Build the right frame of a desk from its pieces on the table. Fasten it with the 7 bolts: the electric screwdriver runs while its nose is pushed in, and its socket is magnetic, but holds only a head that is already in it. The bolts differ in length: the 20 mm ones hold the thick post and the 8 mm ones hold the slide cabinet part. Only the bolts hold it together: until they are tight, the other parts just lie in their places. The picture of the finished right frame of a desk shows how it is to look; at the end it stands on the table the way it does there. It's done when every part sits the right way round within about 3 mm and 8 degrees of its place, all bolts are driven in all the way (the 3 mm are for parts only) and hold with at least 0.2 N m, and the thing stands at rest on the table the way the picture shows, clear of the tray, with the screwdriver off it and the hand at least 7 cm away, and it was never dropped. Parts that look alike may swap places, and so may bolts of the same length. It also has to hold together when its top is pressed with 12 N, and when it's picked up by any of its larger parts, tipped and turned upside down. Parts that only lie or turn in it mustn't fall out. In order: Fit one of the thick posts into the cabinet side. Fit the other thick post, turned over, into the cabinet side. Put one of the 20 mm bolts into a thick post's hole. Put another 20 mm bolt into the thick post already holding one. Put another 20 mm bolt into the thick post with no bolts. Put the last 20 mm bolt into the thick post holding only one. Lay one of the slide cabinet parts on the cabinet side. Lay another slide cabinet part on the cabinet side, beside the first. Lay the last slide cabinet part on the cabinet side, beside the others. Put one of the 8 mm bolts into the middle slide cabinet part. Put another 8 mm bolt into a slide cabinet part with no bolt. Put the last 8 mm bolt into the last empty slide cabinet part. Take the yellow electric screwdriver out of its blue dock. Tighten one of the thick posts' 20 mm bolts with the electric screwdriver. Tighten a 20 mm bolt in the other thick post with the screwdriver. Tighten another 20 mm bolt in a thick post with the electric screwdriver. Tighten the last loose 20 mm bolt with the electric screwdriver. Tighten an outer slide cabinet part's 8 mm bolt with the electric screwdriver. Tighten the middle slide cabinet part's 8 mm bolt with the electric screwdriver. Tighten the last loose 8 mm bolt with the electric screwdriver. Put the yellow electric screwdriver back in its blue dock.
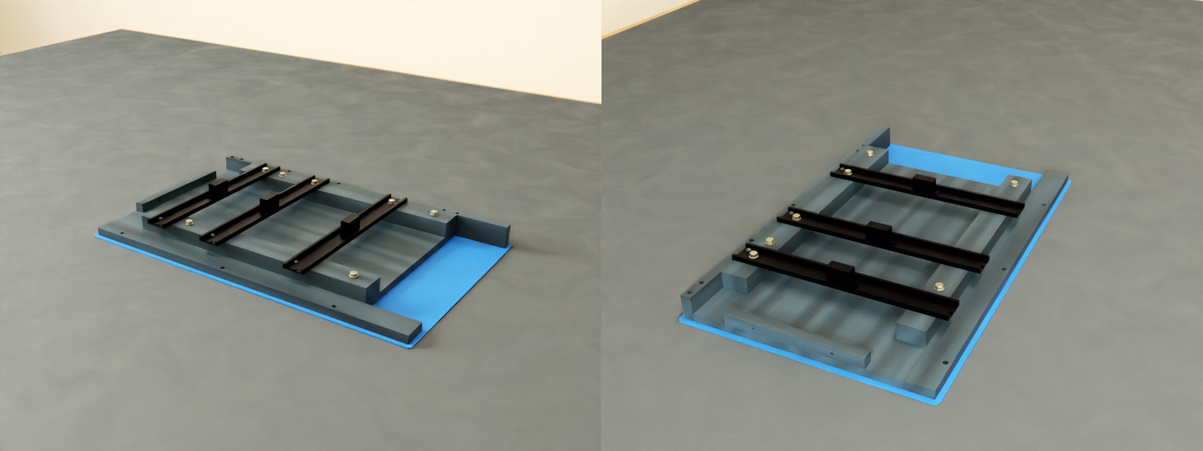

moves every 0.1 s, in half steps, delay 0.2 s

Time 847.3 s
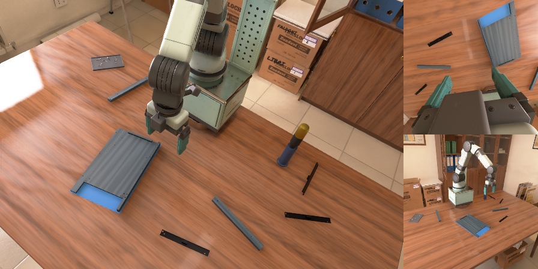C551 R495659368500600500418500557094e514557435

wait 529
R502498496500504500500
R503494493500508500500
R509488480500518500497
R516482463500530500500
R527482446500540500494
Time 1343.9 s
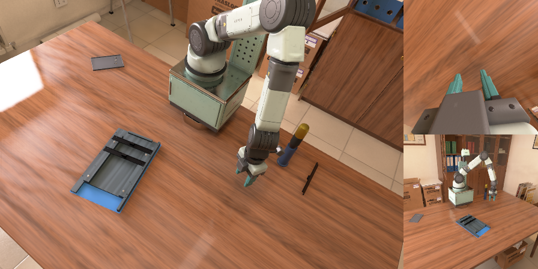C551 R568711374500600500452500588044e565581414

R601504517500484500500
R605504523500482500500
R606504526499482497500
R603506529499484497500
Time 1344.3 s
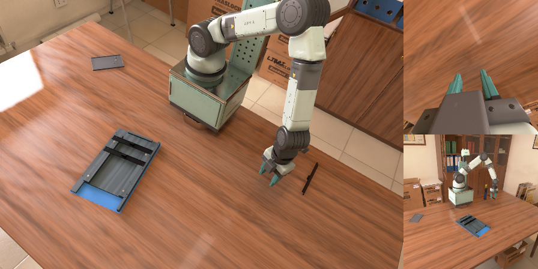C551 R590711377499600500442499581044e577585420

R602508531500484500500
R604508536500482500500
R596510539500482500500
R594514544500480500500
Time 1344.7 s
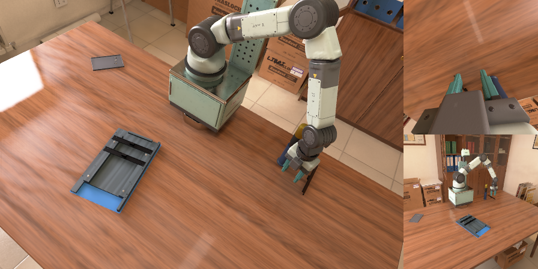C551 R612713383500600500432500573044e587591427

R584516542500480500500
R579520540501480498500
R560524532501484498500
R542524524498488499500
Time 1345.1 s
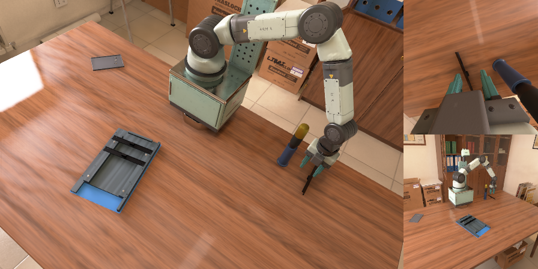C551 R631716392499600500422500563044e596597433

R522520514498492499500
R508514506
R504508502
R502502501
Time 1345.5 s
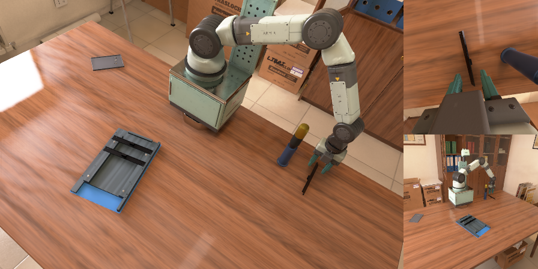C551 R638720396500600499417500556044e599602435

hold
hold
hold
hold
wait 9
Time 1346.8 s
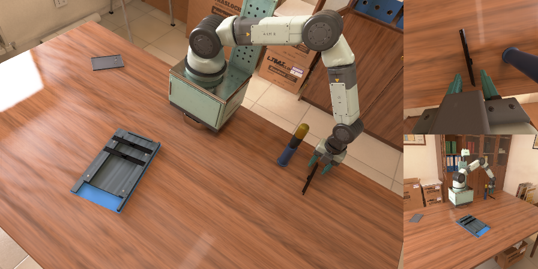C551 R639721396500600499417501556044e599602435

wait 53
R504508500
R511520500
R519536502
R522544500
R517542501
R509530499
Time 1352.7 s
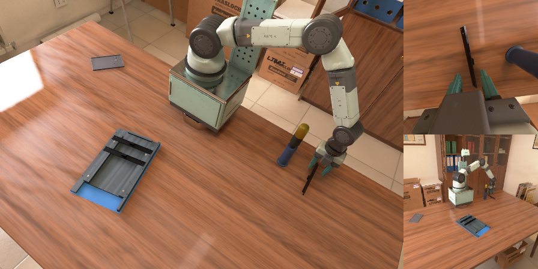C551 R641726396500600500417500556044e602608434

R503520497
R502514496
R503508497
R506504496
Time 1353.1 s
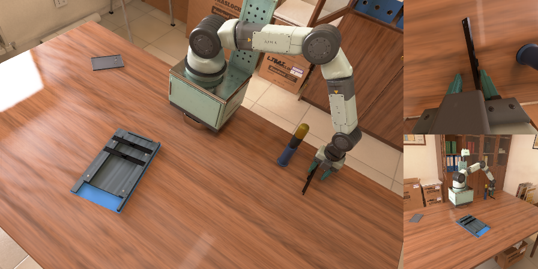C551 R643732396500600500417500556044e603613433

R509498495
R509496493
R512496492
R512496492
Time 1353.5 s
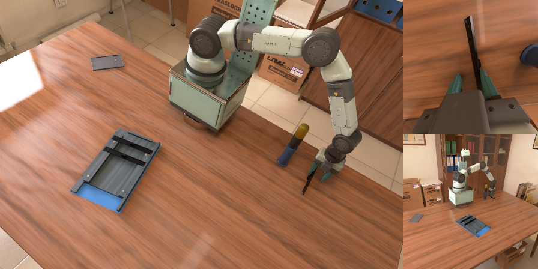C551 R645732395500600499417500556044e603614433

R512496492
R512498492
R508494492
R502486496
